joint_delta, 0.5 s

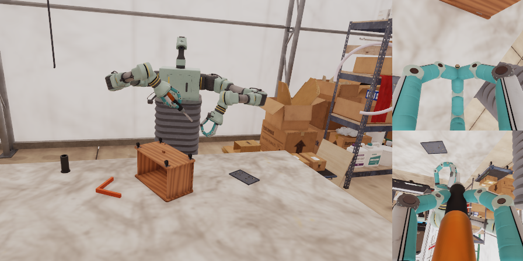R joints 91 25 -71 80 -87 97 29, 513 13 391, -22 67 -71, -97 -8 23, 22, tips 0 -20 144, 16 9 144, -17 9 144. L joints 78 54 -78 112 -112 82 -61, 489 180 218, 14 -42 -89, -9 -91 41, 0, tips 0 7 133, 6 -4 133, -6 -4 132. Torso joints 391. Base. Camera 1886 92 705, -95 2 -31, 0 100 6

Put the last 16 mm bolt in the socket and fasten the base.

R501500500501500500500485t500528483i466480472m533481472 L548476500565509475259500t500496497i495505496m503502498 B500500500
